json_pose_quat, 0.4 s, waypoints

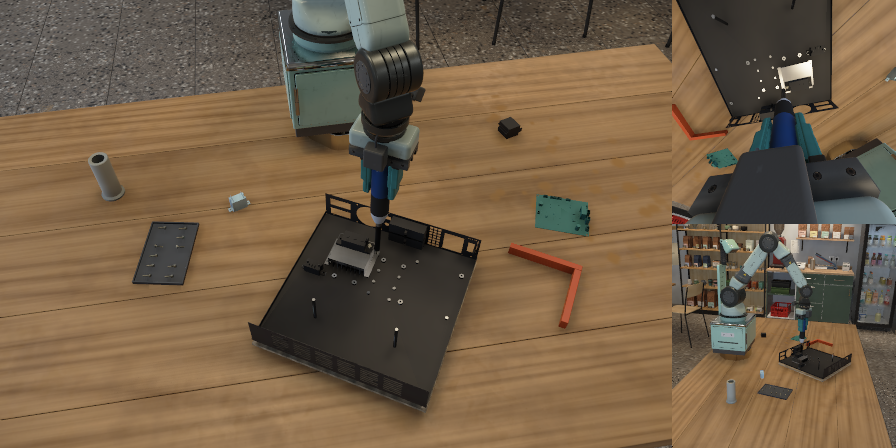R 408 -6 206, -1 0 -100, -54 -84 1, 32. Camera 1050 -164 892, -64 8 -76, 15 99 -2
{"arm": {"position": [0.408, -0.006, 0.206], "rotation": [0.003, 0.960, -0.279, -0.005], "gripper": 0.032}}

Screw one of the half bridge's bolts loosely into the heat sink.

{"arm": {"position": [0.409, -0.006, 0.204], "gripper": 0.000}}
